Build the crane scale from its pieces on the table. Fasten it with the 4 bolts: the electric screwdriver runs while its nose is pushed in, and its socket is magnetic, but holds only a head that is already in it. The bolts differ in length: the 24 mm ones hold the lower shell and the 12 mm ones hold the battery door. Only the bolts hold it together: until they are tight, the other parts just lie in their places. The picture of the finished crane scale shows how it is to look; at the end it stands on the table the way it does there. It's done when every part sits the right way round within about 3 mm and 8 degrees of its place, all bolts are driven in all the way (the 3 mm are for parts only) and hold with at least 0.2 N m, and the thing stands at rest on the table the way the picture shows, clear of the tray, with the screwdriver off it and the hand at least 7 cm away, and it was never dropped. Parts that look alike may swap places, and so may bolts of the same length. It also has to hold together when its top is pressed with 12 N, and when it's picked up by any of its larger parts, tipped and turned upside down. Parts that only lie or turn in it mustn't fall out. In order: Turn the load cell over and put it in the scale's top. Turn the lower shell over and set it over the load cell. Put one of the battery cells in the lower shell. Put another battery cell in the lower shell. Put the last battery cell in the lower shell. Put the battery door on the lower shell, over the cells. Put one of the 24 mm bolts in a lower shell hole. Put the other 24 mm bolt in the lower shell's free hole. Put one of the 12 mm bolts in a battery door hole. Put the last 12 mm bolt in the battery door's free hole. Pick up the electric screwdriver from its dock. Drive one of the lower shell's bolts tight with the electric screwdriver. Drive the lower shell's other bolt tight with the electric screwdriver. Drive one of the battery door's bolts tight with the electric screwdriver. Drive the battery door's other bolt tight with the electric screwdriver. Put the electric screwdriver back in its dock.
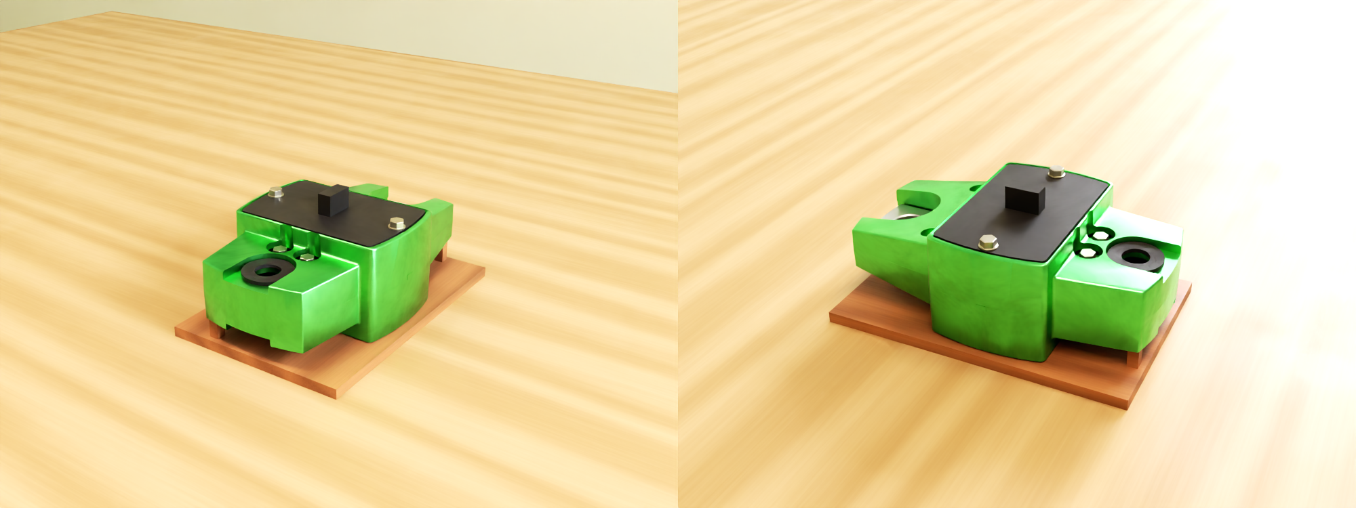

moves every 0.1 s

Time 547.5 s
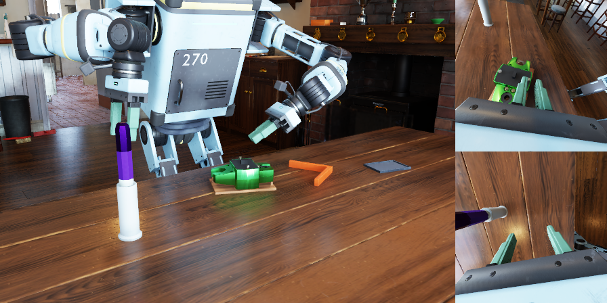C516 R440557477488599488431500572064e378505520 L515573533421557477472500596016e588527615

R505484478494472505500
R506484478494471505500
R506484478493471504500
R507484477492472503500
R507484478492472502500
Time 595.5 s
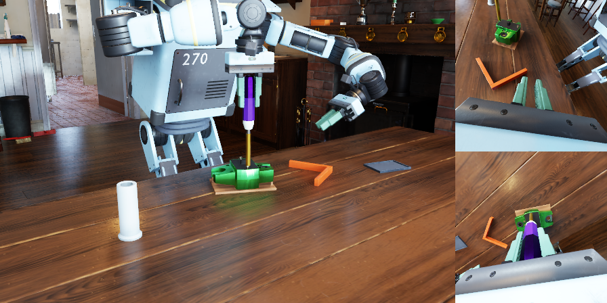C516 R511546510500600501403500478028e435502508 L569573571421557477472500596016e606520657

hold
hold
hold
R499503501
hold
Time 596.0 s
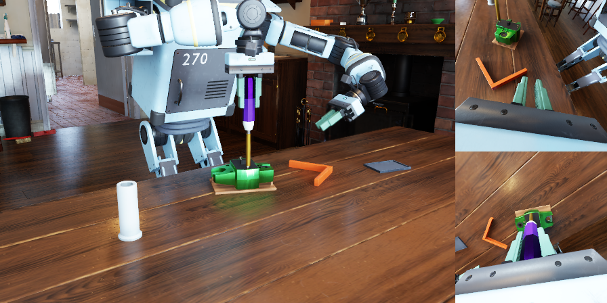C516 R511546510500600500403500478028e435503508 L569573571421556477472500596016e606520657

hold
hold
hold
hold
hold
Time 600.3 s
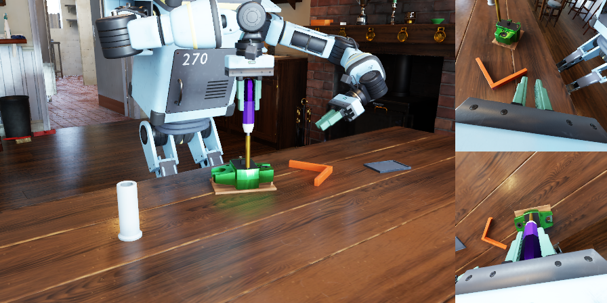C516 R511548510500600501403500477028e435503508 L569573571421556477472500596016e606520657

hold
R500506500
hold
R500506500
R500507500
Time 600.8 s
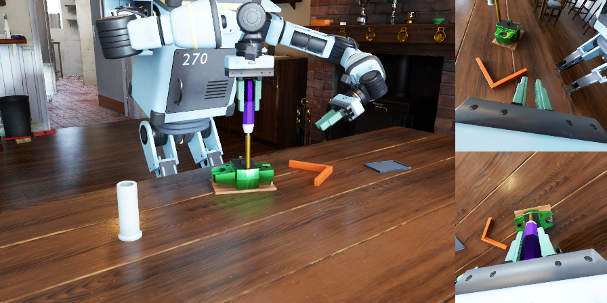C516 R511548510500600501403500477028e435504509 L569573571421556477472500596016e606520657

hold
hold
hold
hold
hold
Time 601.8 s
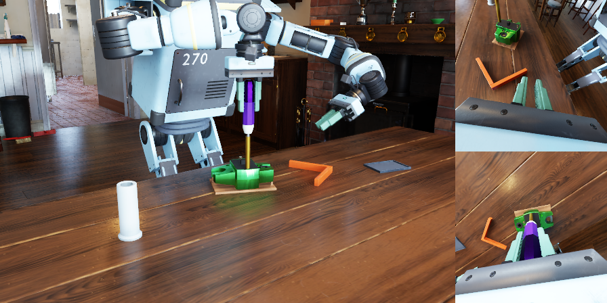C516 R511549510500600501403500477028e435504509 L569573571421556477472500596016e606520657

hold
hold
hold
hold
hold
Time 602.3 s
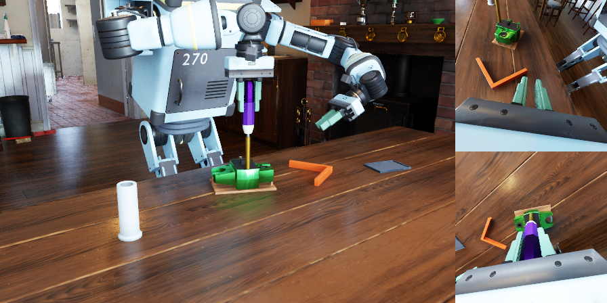C516 R511549510500600501403500477028e435504509 L569573571421556477472500596016e606520657

hold
hold
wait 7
R500502500
R500498500
R500494500
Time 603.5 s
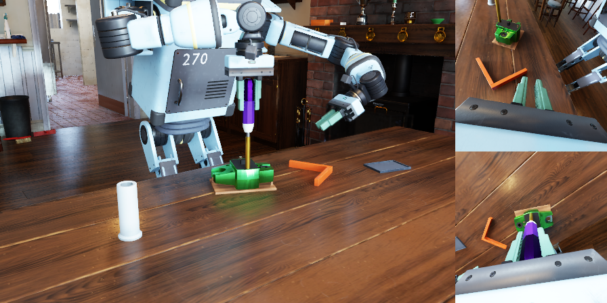C516 R511548510500600501403500477028e435503508 L569573571421556477472500596016e606520657

R500492500
R500485503
R499481508
R496486519
R494493531
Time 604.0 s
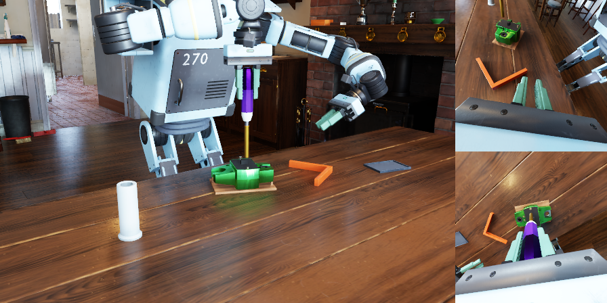C516 R510541516500600501403500477028e435501508 L569573571421556477472500596016e606520657

R493497533
R494498529
R496498520
R498499512
R499499506
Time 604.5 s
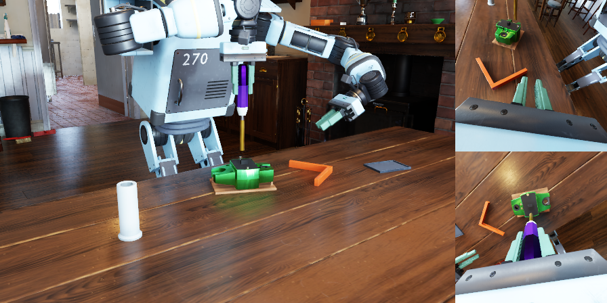C516 R508540528500600501403500477028e434501508 L569573571421556477472500596016e606520657

hold
hold
hold
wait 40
R499506503
R497514507
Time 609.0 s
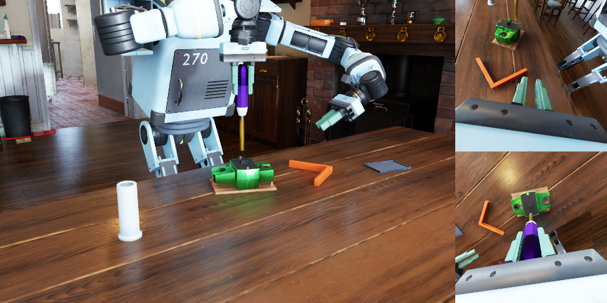C516 R508541528500600501403500477028e434502508 L569573571421556477472500596016e606520657

R498515506
R499509503
R500505501
R500505500
R500506500
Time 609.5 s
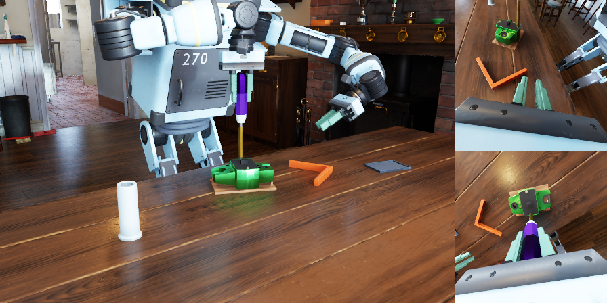C516 R507546530500600501403500477028e434504508 L569573571421557477472500596016e606520657

hold
hold
hold
hold
hold
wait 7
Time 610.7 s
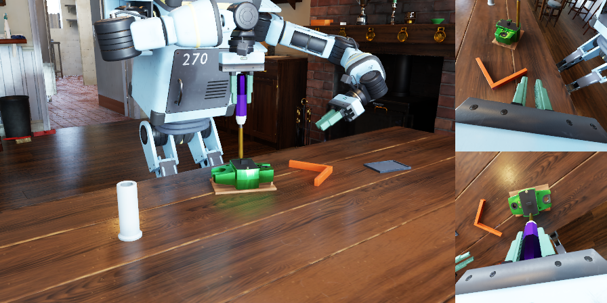C516 R507547530500600501403500477028e434505508 L569573571421556477472500596016e606520657

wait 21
R500503500
R501504500
R501505500
hold
R500505500
hold
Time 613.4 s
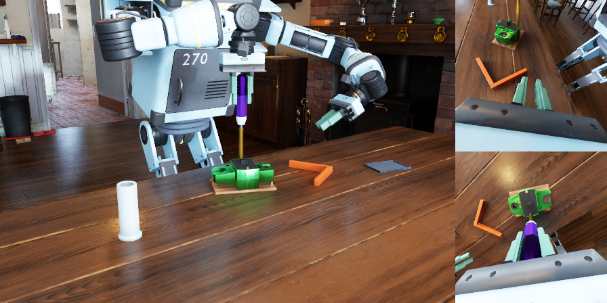C516 R507547530500600501403500477028e434505509 L569573571421556477472500596016e606520657

R500505500
R500505500
R500505500
R499506500
hold
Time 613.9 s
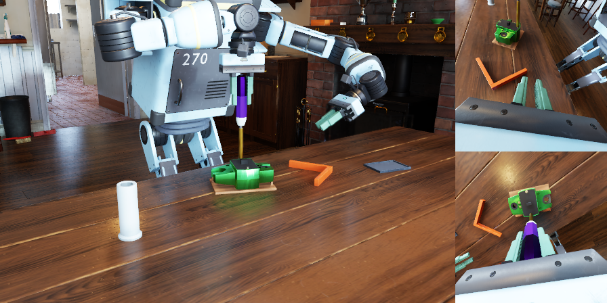C516 R507548530500600501403500477028e434505509 L569573571421556477472500596016e606520657

hold
R500506500
hold
hold
R499506500
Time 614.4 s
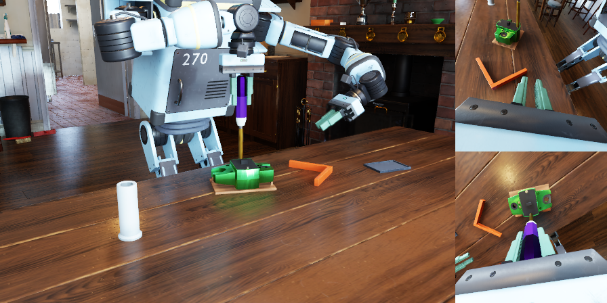C516 R507548530500600501403500477028e434505509 L569573571421556477472500596016e606520657

hold
R499507500
hold
hold
hold
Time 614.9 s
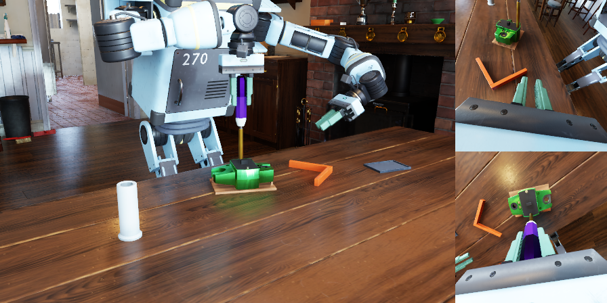C516 R507548530500600501403501477028e434505509 L569573571421556477472500596016e606520657

hold
hold
hold
hold
hold
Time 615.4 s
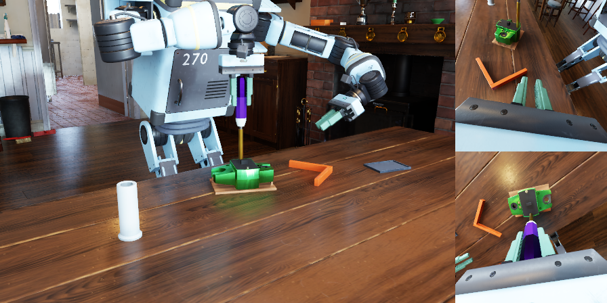C516 R507548530500600501403501477028e434506509 L569573571421556477472500596016e606520657

hold
hold
hold
hold
hold
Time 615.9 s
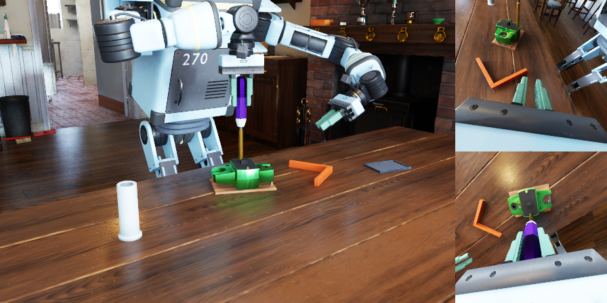C516 R507549530500600501403501477028e434506509 L569573571421556477472500596016e606520657

hold
hold
hold
hold
hold
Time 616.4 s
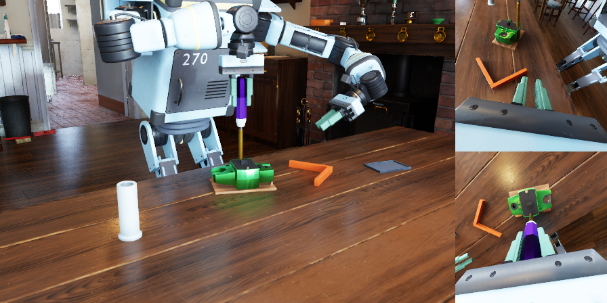C516 R507549530500600501403501477028e434506509 L569573571421556477472500596016e606520657

hold
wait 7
R499501500
R499496500
R499492500
R500488500
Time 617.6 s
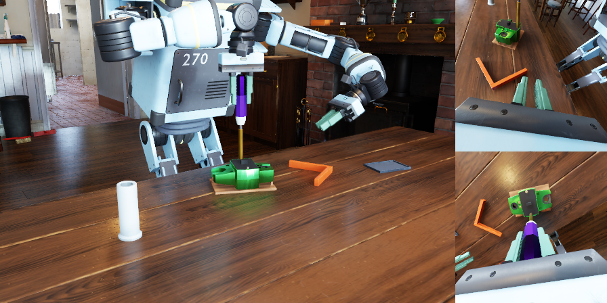C516 R507546530500600501403501477028e433505508 L569573571421556477472500596016e606520657

R501483499
R502483497
R502488495
R502493494
R501497496
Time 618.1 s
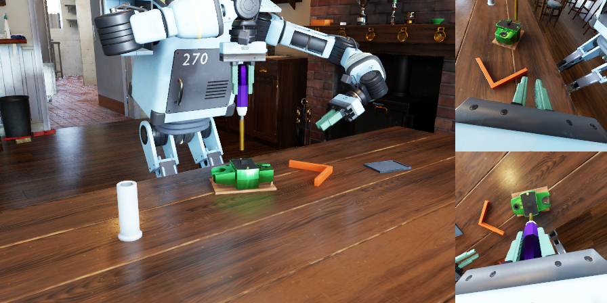C516 R508540528500600501403500477028e435501508 L569573571421557477472500596016e606520657

hold
hold
hold
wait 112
R495498493
R488497484
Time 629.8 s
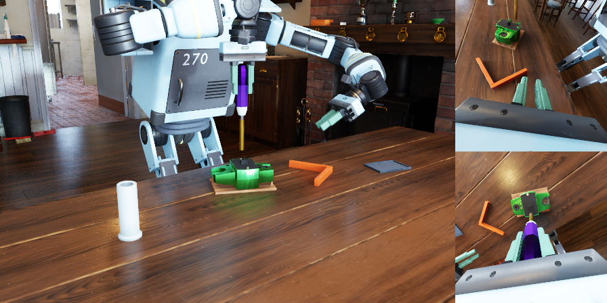C516 R507540527500600501403500477028e434501508 L569573571421556477472500596016e606520657

R480495472
R474493464
R471492460
R471492461e469493500
R471493462
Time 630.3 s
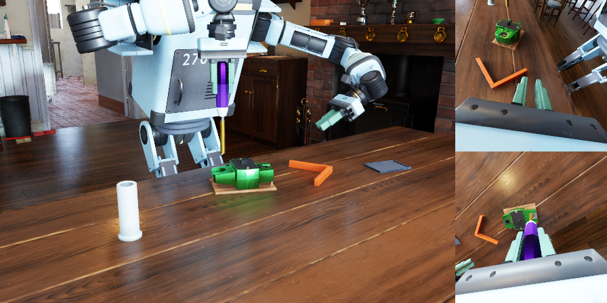C516 R493537508500600501403500477028e418499507 L569573571421556477472500596016e606520657

R470494461
R469494461
R470493461
R471492460
R471491460
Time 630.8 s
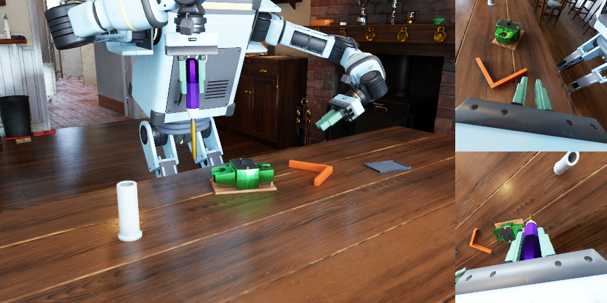C516 R477534486500600501403501477028e406498509 L569573571421556477472500596016e606520657

R472492460
R473494459
R473494460
R472493460
R471493461
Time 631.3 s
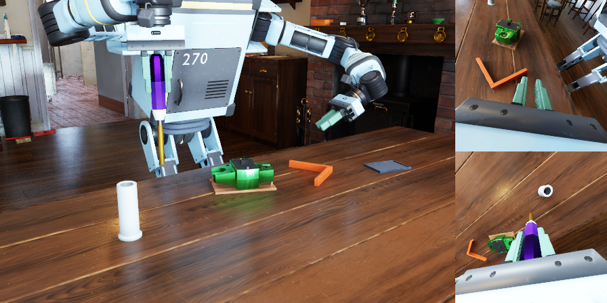C516 R461530464500600502403501477028e403495509 L569573571421557477472500596016e606520657

R471493461
R476494466
R482494472
R488495481499500501500
R493496489
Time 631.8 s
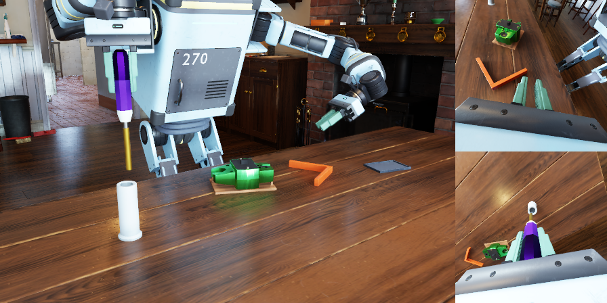C516 R449528448500600501403500478028e407492509 L569573571421557477472500596016e606520657

R497498495
hold
hold
hold
hold
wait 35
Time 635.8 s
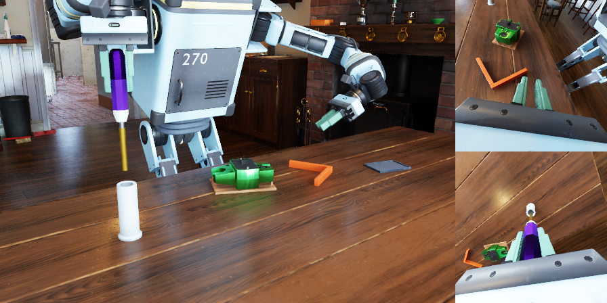C516 R448527446500600501403500478028e408492509 L569573571421556477472500596016e606520657

R500503500
R501511500
R501519501
R501524501
R500526501
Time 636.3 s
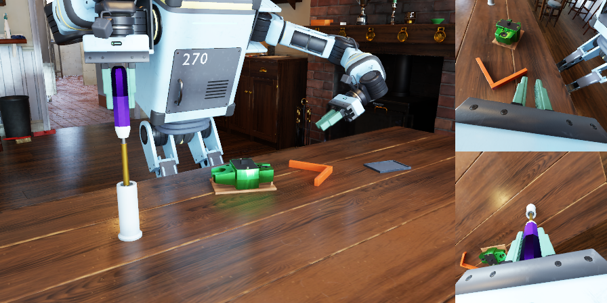C516 R448537446500600501403500477028e406495509 L569573571421556477472500596016e606520657

R500528500
R500529500
R500529500
R500528501
R500528501
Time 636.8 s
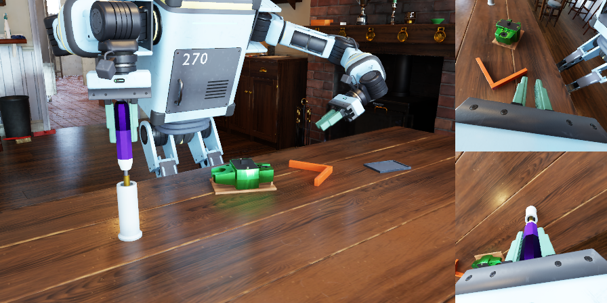C516 R448553447500600501403500478028e405502509 L569573571421557477472500596016e606520657

R500525500
R499518500
R500511501
R500508500
R500506500
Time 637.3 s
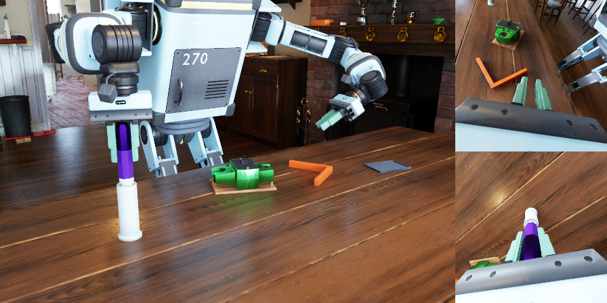C516 R448561447500600501403500478028e405506510 L569573571421557477472500596016e606520657

hold
hold
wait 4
R500501500501500500524
R500502500
hold
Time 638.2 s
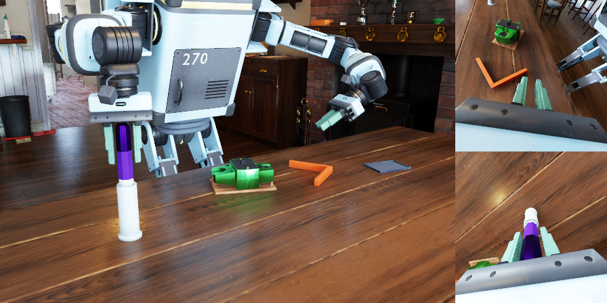C516 R448562447499600501403500477045e405506510 L569573571421556477472500596016e606520657

hold
hold
R500495500
R500488500
R500478500
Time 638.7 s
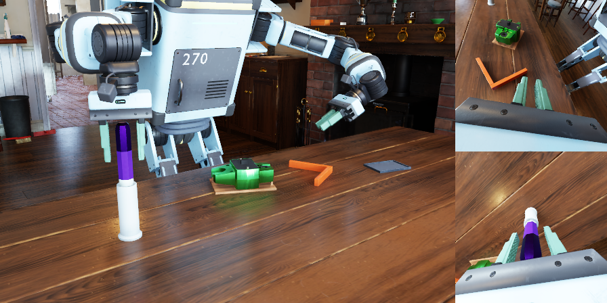C516 R448560447499600501403500477052e405506509 L569573571421556477472500596016e606520657

R500469500
R500464500
R500463500
R500466500
R500472500
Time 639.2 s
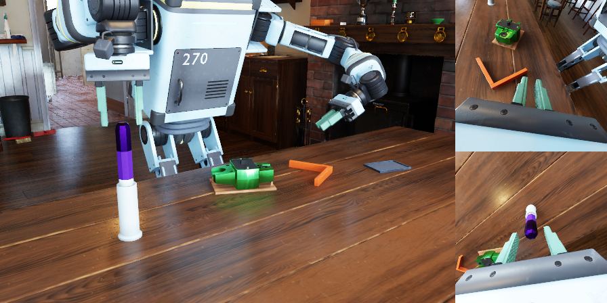C516 R448541447500600501403500478052e406498509 L569573571421556477472500596016e606520657

R500481500
R500489500
R500495500
hold
hold
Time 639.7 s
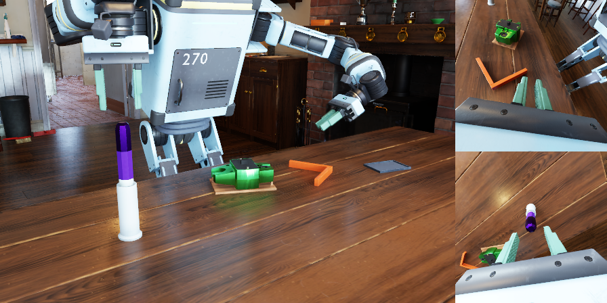C516 R448536447500600501403500478052e407496509 L569573571421556477472500596016e606520657

hold
hold
hold
hold
hold
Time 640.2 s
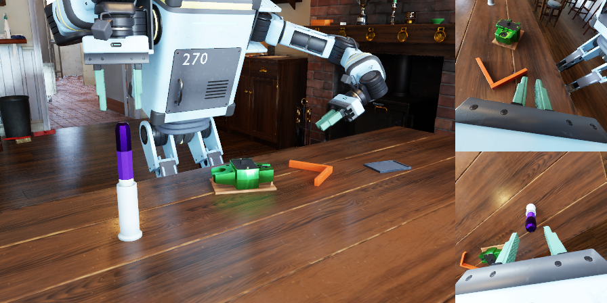C516 R448536447500600501403500478052e407496509 L569573571421556477472500596016e606520657

hold
hold
hold
hold
hold
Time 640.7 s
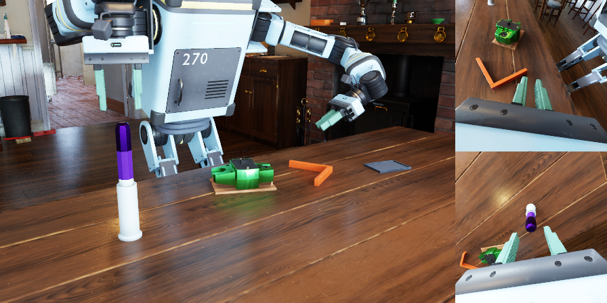C516 R448536447500600501403500478052e407496509 L569573571421556477472500596016e606520657

done
